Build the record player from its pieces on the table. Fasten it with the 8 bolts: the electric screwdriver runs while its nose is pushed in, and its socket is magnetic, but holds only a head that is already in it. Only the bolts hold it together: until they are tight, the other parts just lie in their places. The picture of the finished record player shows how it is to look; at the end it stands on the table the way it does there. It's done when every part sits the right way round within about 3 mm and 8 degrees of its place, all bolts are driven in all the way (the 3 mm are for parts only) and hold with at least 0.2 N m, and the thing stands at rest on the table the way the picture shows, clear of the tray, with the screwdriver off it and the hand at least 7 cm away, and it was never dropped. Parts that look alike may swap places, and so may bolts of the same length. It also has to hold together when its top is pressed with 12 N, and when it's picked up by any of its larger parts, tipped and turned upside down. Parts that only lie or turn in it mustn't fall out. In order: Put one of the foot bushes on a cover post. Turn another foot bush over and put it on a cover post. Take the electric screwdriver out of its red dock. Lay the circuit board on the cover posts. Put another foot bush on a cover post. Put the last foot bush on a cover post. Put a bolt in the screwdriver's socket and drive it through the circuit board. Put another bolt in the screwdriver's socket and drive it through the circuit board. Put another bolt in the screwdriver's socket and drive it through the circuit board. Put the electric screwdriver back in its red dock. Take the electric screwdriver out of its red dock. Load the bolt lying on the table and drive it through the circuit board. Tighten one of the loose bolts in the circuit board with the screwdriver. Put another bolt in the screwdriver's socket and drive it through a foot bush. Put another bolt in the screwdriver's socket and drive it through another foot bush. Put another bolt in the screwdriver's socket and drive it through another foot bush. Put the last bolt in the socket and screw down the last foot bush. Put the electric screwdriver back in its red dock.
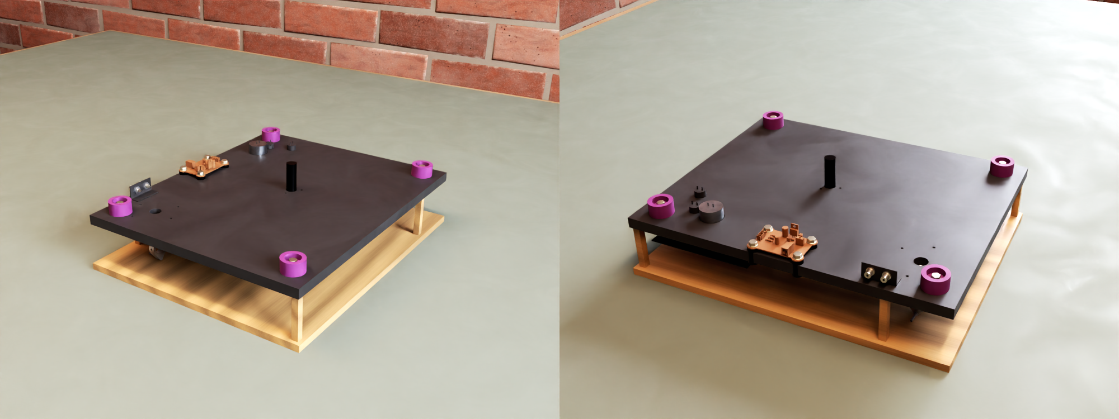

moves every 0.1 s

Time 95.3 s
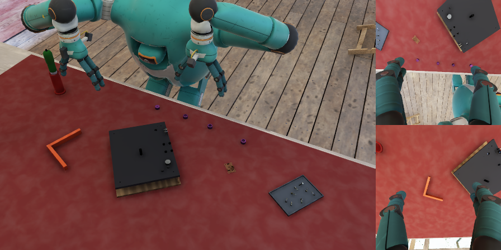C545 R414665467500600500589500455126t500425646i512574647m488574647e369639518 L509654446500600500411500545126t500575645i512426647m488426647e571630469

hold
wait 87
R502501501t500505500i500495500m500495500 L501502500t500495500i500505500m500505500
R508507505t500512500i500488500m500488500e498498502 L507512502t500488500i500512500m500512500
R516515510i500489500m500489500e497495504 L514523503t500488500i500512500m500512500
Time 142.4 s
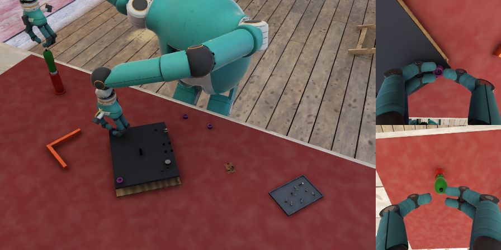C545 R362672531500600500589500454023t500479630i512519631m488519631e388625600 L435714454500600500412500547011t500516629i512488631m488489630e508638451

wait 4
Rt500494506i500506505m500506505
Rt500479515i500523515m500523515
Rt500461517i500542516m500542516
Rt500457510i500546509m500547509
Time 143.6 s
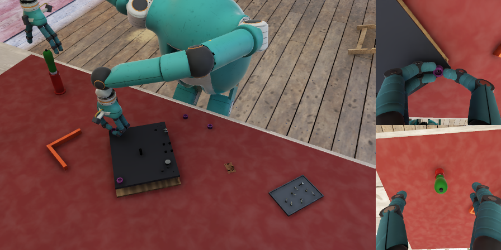C545 R362672531500600500589500454126t500426646i512573647m488573647e388625600 L435714454500600500412500547011t500516629i512488631m488489630e508638451

Lm500501500
Li500502499
hold
hold
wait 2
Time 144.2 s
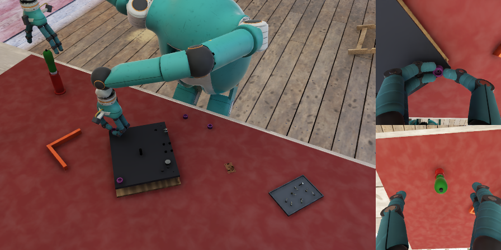C545 R362672531500600500589500454126t500425646i512574647m488574647e388625600 L435714454500600500412500547011t500516629i512488630m488488630e508638451

L499501500499500499500
L498504501496500498500
L498505501495500498500
L498505501
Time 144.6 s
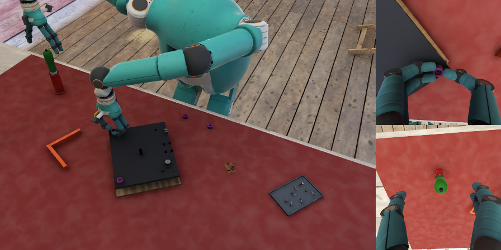C545 R362672531500600500589500454126t500425646i512574647m488574647e388625600 L434716454502600496412504547011t500516629i512488630m488488630e505638452

L499504500499500499500
hold
L500501500t500499500i500501500
Lt500499500i500501500m500501500
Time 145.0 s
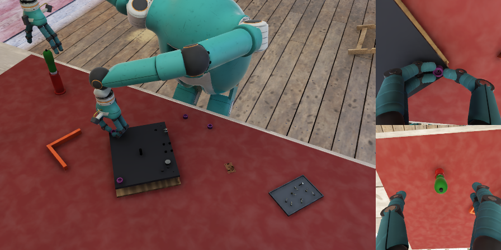C545 R362672531500600500589500454126t500425646i512574647m488574647e388625600 L434717454503600495412505547011t500516629i512488631m488488630e504639453

Lt500501500i500499500m500499500
Lt500503500i500497500m500497500
Lt500505500i500496500m500495500
Li500495500m500495500
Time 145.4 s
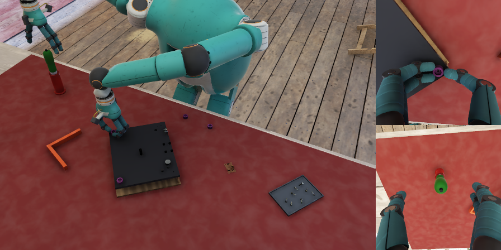C545 R362672531500600500589500454126t500425646i512574647m488574647e388625600 L434717454503600495412505547016t500519630i512485631m488486631e504639453

Lt500501500i500496500m500495500
hold
hold
hold
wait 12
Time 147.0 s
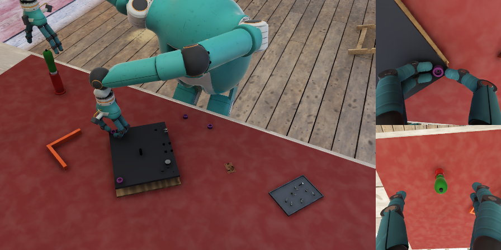C545 R362672531500600500589500454126t500425646i512574647m488574647e388625600 L434717454503600495412505547022t500520630i512482631m488481631e505639453

R500503500t500505500i500495500m500495500
R500514499t500512500i500488500m500488500
R500527498i500489500
R500539497t500509499i500489499m500490499
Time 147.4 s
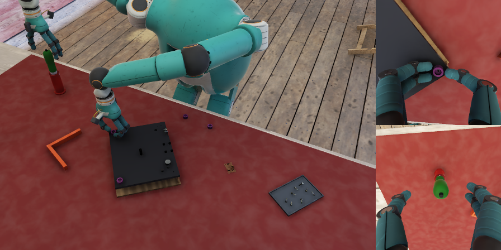C545 R362681530500600500589500454109t500436646i512562647m488562647e388625600 L434717454503600495412505547022t500520630i512482631m488481631e505639453

R500545496t500507499i500489499m500490499
R500541497t500506500i500489500m500489500
R501533499t500506500i500488500m500488500
R501522500t500507500i500487500m500488500
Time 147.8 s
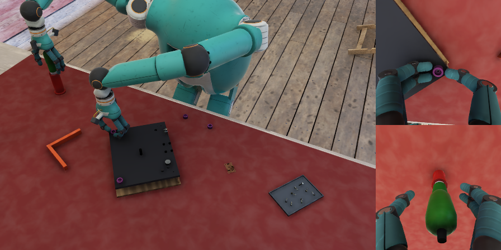C545 R362698529500600500589500454087t500444646i512548647m488549647e387626599 L434717454503600495412505547022t500520630i512482631m488481631e505639453

R501514500t500508500i500488500m500488500
R501510500t500508500i500495500m500490500
R501508500t500508500i500495500m500495500
Rt500502500i500495500m500495500
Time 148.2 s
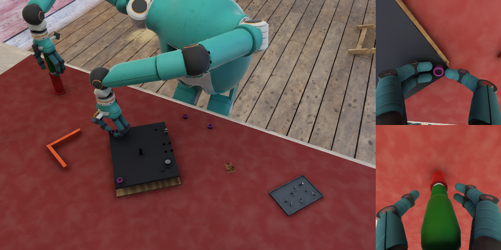C545 R363700529500600500589500454068t500453646i512539646m488538647e386626598 L434717454503600495412505547022t500520630i512482631m488481631e505639453

Rt500502500i500495500m500495500
Rt500503500i500495500m500495500
Rt500504500i500495500m500495500
Rt500505500i500495500m500495500
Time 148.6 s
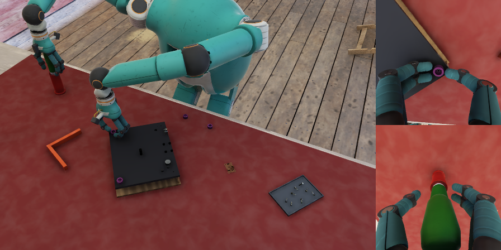C545 R363700529500600500589500454060t500456646i512534647m488533647e386626598 L434717454503600495412505547022t500520630i512482631m488481631e504639453

Rt500505500i500495500m500495500
Rt500505500i500495500m500495500
Rt500505500i500495500m500495500
Rt500505500i500495500m500495500
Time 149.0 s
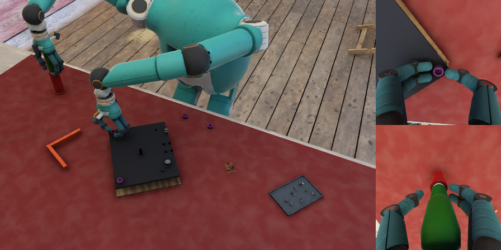C545 R363700529500600500589500454048t500462646i512528647m488527647e386626598 L434717454503600495412505547022t500520630i512482631m488481631e504639453

Rt500505500i500495500m500495500
Rt500505500i500495500m500495500
Rt500505500i500495500m500495500
Rt500506500i500495500m500495500
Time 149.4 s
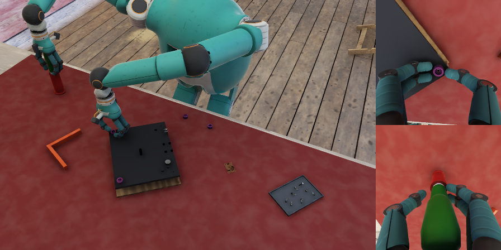C545 R363700529500600500589500454037t500468646i512522647m488521647e386626598 L434717454503600495412505547022t500520630i512482631m488481631e504639453

Rt500506500i500495500m500495500
Rt500506500i500499500m500495500
Rt500506500m500495500
Rt500506500m500494500
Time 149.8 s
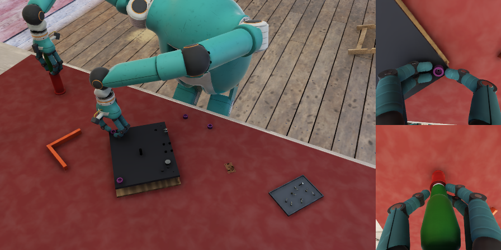C545 R363700529500600500589500454027t500475646i512521647m488516647e386626598 L434717454503600495412505547022t500520630i512482631m488481631e505639453

Rt500506500m500494500
Rt500506500m500500499
Rt500506500
Rt500506497i500494498m500493497
Rt500515494i500487496m500484495
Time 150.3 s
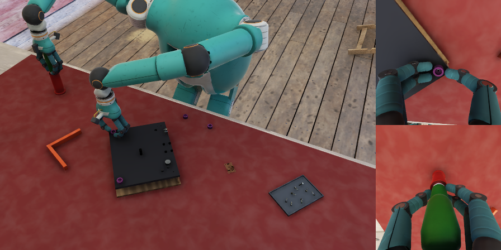C545 R363700529500600500589500454021t500480646i512521647m488516647e386626598 L434717454503600495412505547022t500520630i512482631m488481631e504639453

Rt500522489i500480493m500478492
Rt500523489i500480493
Rt500524488m500480491
hold
Rt500524489
hold
hold
hold
hold
hold
hold
hold
Rm500481492
hold
hold
hold
hold
hold
hold
hold
hold
hold
hold
hold
hold
hold
Ri500480492
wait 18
L500500500
L500496500
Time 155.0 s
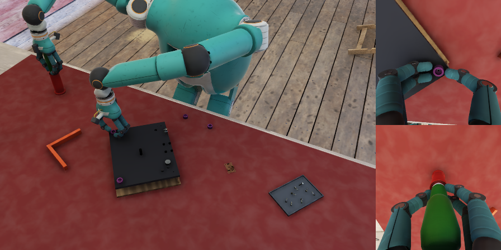C545 R363700529500600499589500454018t500481645i512519646m488513647e386626598 L435717454503600495412505547022t500520630i512482631m488481631e505639453

L500490499t500501500i500498500m500499500
L508485498500498500500t500504500i500495500m500496500
L518482495500496500500i500496500e519480490
Re499502500 L531484490501494501500
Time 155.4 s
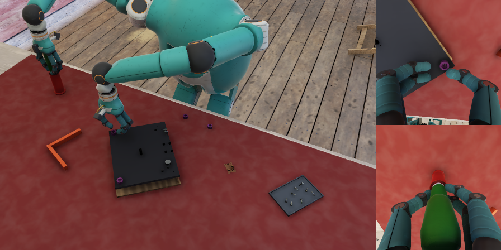C545 R363700529500600499589500454018t500481645i512519646m488512647e386625598 L439710453503600495410505544028t500523630i512478631m488478631e509633451

L542489486501491501500e540480479
Ri500481493m500480491 L548495485501490500500
L545489485501490500500
L547495486501490500500
